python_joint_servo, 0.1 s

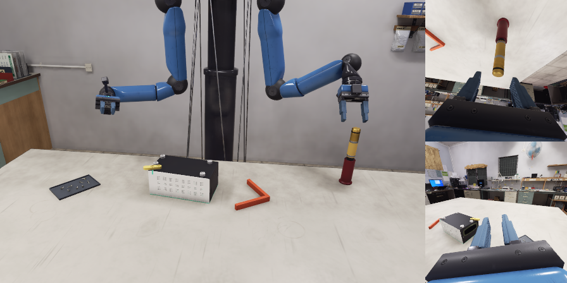R joints 69 -10 100 89 -94 80, 385 -396 236, 92 40 -1, 39 -90 18, 27. L joints 64 4 119 35 -99 -50, 380 529 250, 64 2 -77, -1 100 1, 64. Torso joints 735. Base. Camera 1505 137 609, -91 -10 -39, -11 99 1
right.servo_j([1.209, -0.179, 1.753, 1.560, -1.633, 1.393])
right.gripper.move(0.027)
left.servo_j([1.109, 0.066, 2.080, 0.608, -1.727, -0.873])
left.gripper.move(0.064)
torso.move(0.735)
base.move(0.000, 0.000, 0.000)

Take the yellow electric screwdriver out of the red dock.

right.servo_j([1.210, -0.178, 1.751, 1.561, -1.633, 1.393])
left.servo_j([1.118, 0.073, 2.030, 0.606, -1.724, -0.904])
